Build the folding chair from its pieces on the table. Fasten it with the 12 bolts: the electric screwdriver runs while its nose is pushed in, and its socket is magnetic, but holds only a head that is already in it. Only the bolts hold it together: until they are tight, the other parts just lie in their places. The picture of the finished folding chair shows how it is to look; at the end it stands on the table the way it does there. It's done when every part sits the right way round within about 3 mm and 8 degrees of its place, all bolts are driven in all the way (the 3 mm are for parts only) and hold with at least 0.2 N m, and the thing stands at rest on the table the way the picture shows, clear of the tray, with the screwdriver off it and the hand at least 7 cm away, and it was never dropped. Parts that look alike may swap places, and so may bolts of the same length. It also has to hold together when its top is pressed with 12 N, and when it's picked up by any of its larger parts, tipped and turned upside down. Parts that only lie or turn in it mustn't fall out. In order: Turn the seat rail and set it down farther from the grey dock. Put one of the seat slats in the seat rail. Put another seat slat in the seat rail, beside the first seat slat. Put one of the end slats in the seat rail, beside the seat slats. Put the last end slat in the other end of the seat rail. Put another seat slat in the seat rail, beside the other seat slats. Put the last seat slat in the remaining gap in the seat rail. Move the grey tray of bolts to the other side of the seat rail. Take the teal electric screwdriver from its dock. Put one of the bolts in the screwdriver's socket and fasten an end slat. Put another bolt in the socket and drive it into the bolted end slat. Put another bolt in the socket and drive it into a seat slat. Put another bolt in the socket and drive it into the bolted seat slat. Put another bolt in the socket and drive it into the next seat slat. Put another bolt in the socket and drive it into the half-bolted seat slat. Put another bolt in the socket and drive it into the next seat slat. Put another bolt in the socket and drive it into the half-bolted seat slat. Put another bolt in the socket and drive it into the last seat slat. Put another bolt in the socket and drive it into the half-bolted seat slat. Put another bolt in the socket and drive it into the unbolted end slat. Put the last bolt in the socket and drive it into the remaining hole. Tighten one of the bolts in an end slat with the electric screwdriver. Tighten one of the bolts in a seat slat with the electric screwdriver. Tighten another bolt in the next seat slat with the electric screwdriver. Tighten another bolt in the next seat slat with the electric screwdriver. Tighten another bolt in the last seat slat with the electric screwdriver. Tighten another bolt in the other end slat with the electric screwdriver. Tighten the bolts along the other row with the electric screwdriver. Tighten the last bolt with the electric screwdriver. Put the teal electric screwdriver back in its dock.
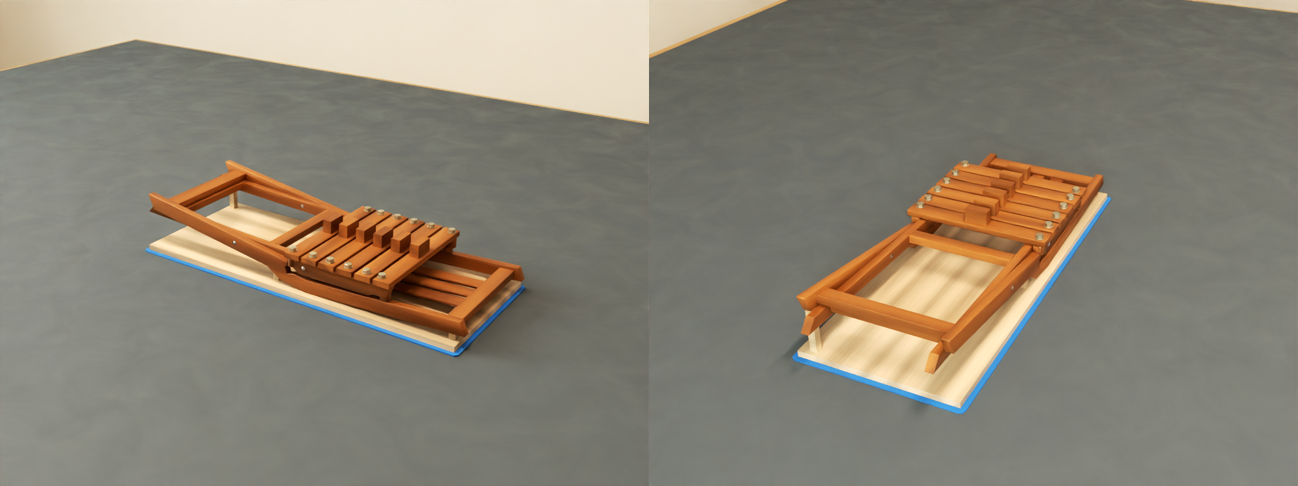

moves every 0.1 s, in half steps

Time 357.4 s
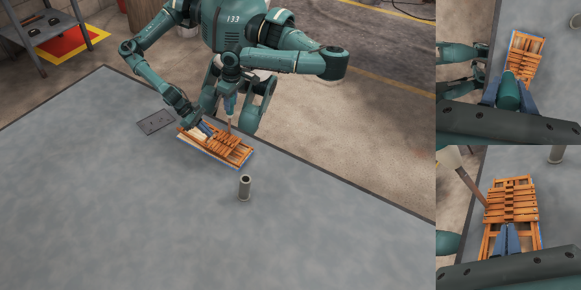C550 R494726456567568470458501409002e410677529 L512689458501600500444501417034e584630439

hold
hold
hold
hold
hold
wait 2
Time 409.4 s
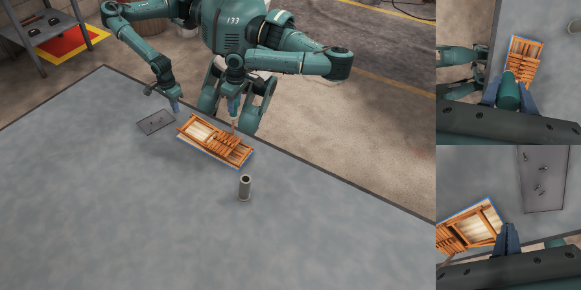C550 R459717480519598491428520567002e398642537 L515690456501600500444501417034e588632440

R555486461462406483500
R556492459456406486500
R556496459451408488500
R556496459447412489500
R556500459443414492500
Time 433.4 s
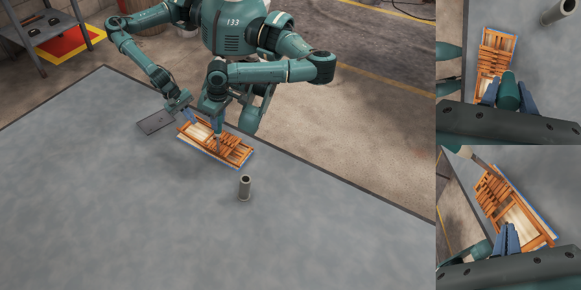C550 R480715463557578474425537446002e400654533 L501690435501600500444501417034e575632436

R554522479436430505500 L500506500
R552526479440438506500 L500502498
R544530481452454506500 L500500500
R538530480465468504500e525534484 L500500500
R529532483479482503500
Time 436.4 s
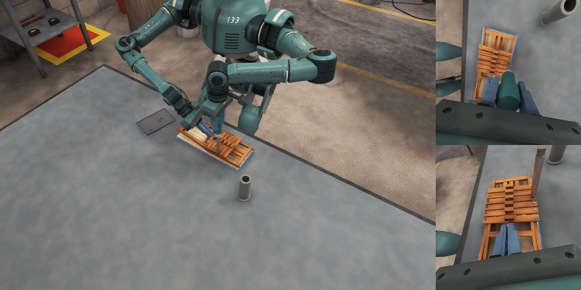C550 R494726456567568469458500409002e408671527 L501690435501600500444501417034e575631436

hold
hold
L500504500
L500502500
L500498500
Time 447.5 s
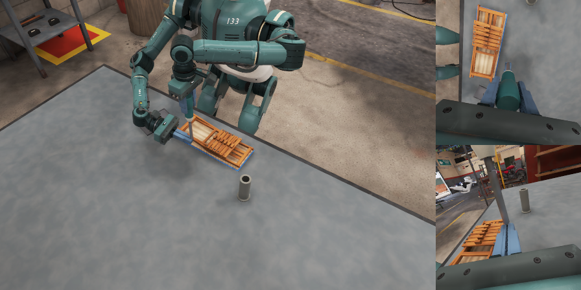C550 R477710434590517459458501409002e418692530 L476669434501600500444501417034e551621438

L500506500
L500506500
L500506500
L500506500
L502506500
hold
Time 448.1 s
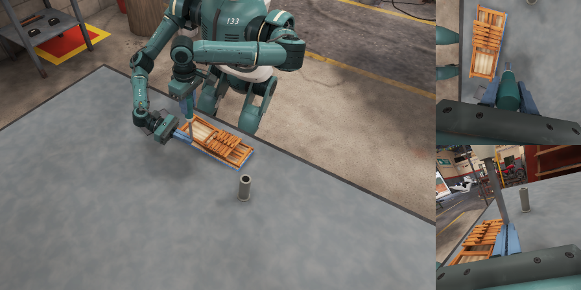C550 R477710434590518459458501409002e418692530 L476670434501600500444501417034e551621438

L500506500
L500508500
hold
hold
hold
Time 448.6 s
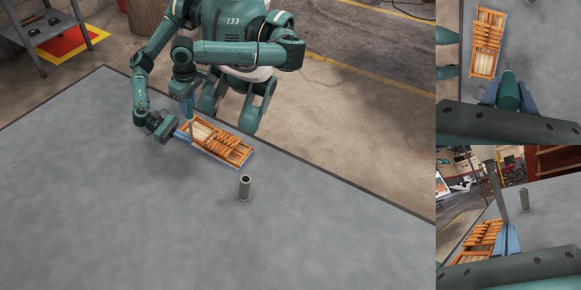C550 R477710434590518459458501409002e418692530 L476670434501600500444501417034e551621438

hold
hold
L500502500
L500500500
L500500500
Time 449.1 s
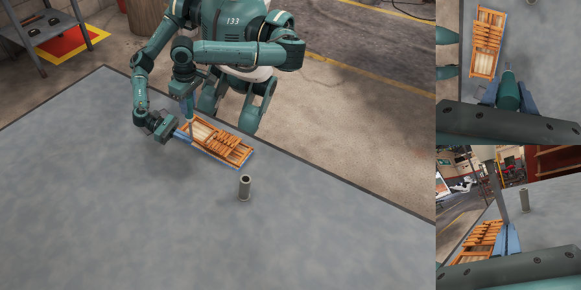C550 R477710434590518459458501409002e418692530 L476670434501600500444501417034e551621438

L500500500
L500500500
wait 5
R500500500500500500514
R500500500500500500507
hold
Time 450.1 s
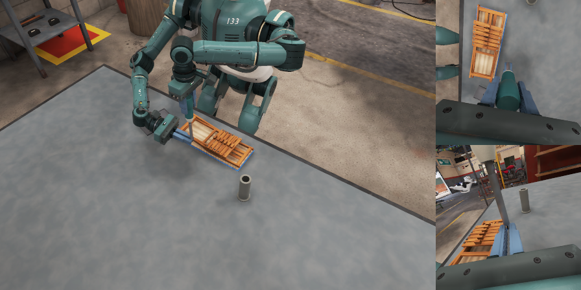C550 R477710434590518459458501409007e418692530 L476670434501600500444501417034e551621438

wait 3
L500498500
L500496500
R498498502 L502492500
R491498505 L506490499
R482498511497498504500 L514490500
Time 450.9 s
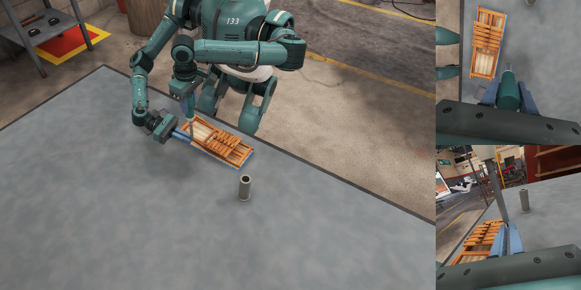C550 R476709434590517459458501409007e418692531 L477669433501600500444501417034e551621438

R468502521493498515500 L528494505
R454504531486494532500 L545500512
R440508542479490551500 L561508523
R430512553474482567500 L576514531
R425516560472472580500 L585516539e583508502
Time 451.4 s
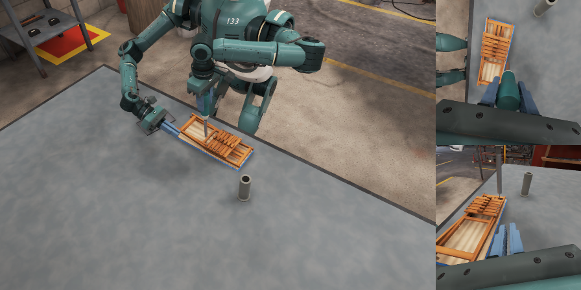C550 R461712445580546462474471408007e406684538 L492671439500600500444500417034e564622438

R420514561471464586500 L588518544
R418512563474456589500 L588520546
R418516565481450586500 L584522545
R416520565487444585500e473430516 L576524540
R418530561495444578500 L563524533e562518517
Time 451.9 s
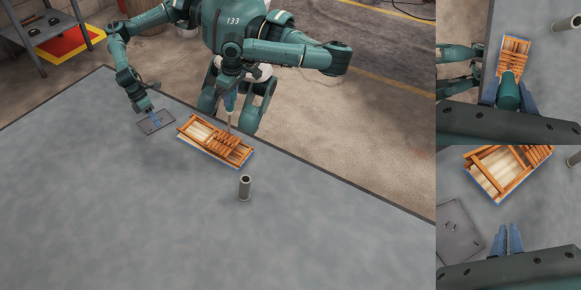C550 R440716461539589475544459420007e395665545 L513677450500600500444500417034e586627440

R426542554501448567500 L549524525
R440550544505454554500 L531520518
R455554535507466540500 L518516511
R472546522506478525500 L509510506
R486536510504490513500
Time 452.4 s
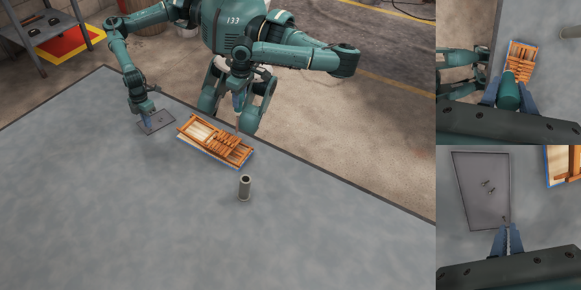C550 R427728470509599486578485439007e394661546 L519681453501600500444501417034e593631443

R495524503
R500510500500500502500
hold
hold
R502500500
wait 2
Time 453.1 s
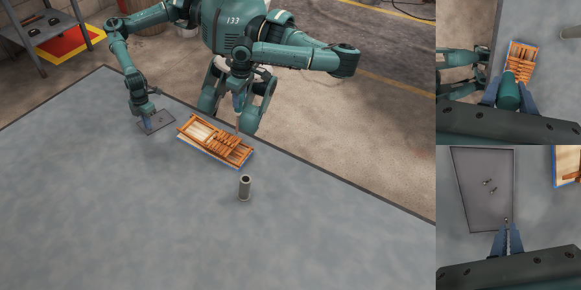C550 R427730470508599487578486439007e394662546 L519681453501600500444501417034e593631443

hold
hold
hold
hold
hold
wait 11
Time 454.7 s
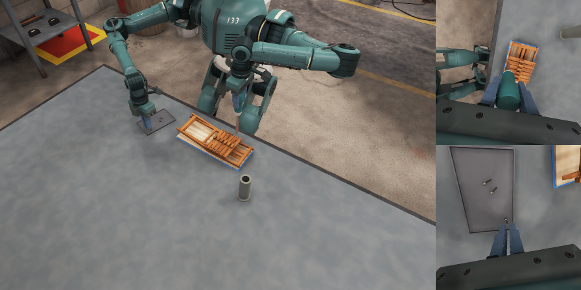C550 R427730470508599487578486439007e394662546 L519681453501600500444501417034e593631443

hold
hold
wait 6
R500504500 L500502500
R500508498500498500500 L500506500
R500514498 L498512502
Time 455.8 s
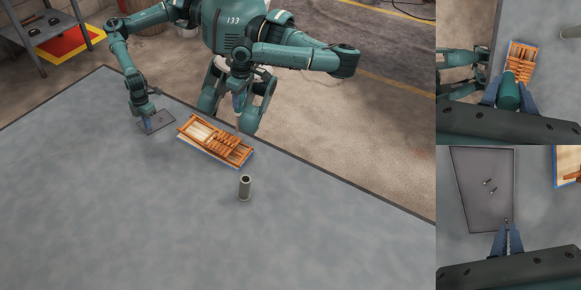C550 R427731470508599487578486440007e395662545 L519682453501600500444501417034e593631443

R500518498 L498516502
R500520500 L498518502
R500516500 L498516502
R500512500 L500512502
L500508500
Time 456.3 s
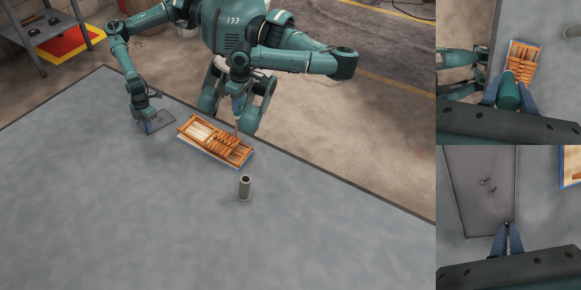C550 R427735470508599487579486440007e395664545 L519687454501600500444501417034e593632442

R500504500
L500502500
hold
R500502500500498500503
R500502500500498500503
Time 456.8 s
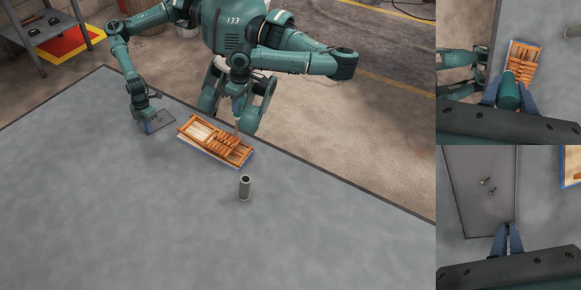C550 R427735470508599487579486440008e395664545 L519687454501600500444501417034e593633442

R500502502500500500503
R500502500500500500497
R500502502
hold
R497502504502500500500
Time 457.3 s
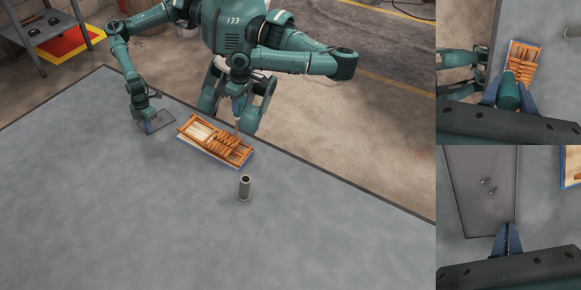C550 R427735470508599487579486441005e395664545 L519687454501600500444501417034e593633442

R497504504506500503500
R495504505511500506500
R495506505517500509500
R495506503518500511500
R497508504514500511500
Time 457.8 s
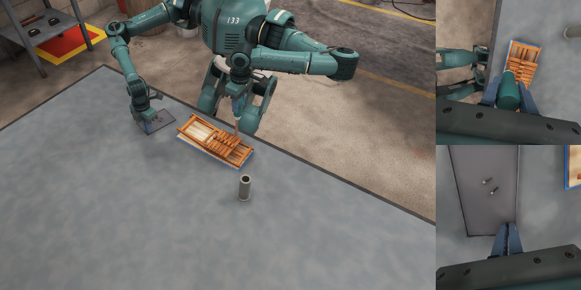C550 R427735470503600496580495440005e397663540 L519687454501600500444501417034e593633442

R497508504511500506500
hold
R497508504504502503495
hold
R495510505
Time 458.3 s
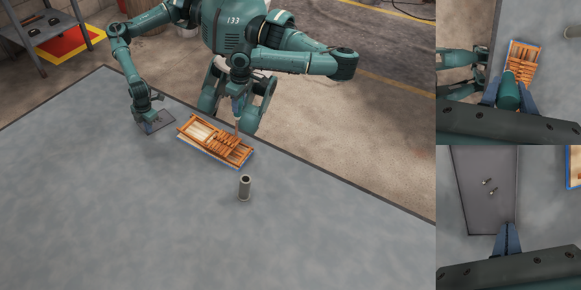C550 R427735470500600500579500439002e399663537 L519687454501600500444501417034e593633442

R495510505502500500500
hold
R500500500500500500500
hold
hold
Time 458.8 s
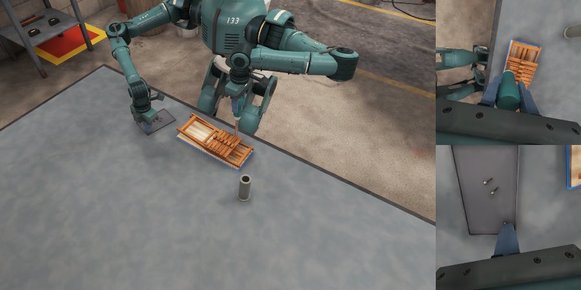C550 R427735470500600500580500439000e399663538 L519688454501600500444501417034e593633442

hold
hold
hold
hold
hold
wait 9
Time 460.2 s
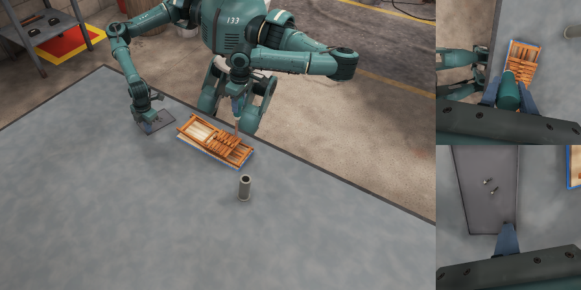C550 R427735470500600500580500439000e399663538 L519687454501600500444501417034e593633442

hold
hold
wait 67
R500502500500500500514
R500502500500500500510 L500500500
R500500500 L500502500
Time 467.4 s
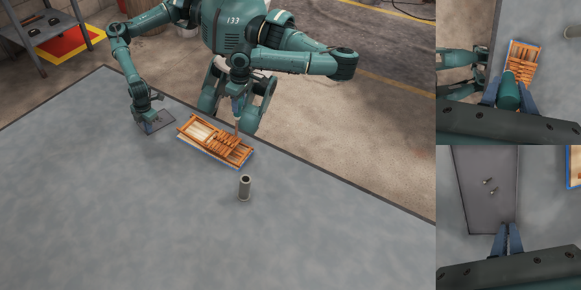C550 R427735470500600500580500439010e399663538 L519687454501600500444501417034e593633442

R498496502 L500504500
R500490500 L500504500
R500482500 L500502500
R500478500
R500480500 L500500500
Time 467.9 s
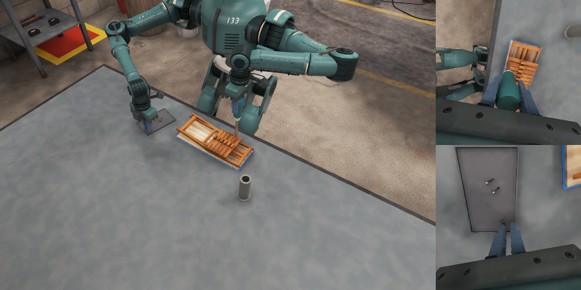C550 R427732470500600500580500439010e398661538 L519689454501600500444501417034e593633442

R500484500
R500492500
L500500498
hold
L500500500
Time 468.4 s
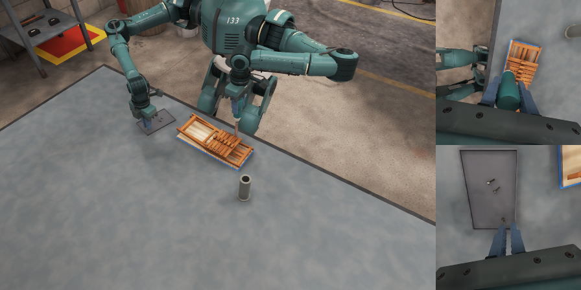C550 R427730470500600500579500439010e398660538 L519689453501600501444501417034e593633442

hold
hold
hold
hold
hold
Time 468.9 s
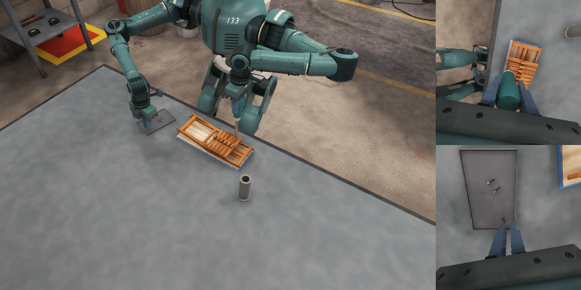C550 R427730470500600500579500439010e398660538 L519689454501600500444501417034e593633442

hold
hold
hold
hold
hold
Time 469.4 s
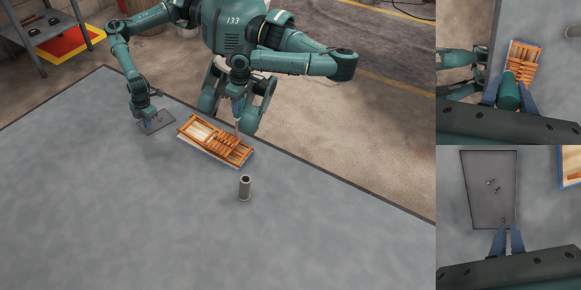C550 R427730470500600500580500439010e398660538 L519689454501600500444501417034e593633442

L500504500
L500510500
L500512500
L500510498
hold
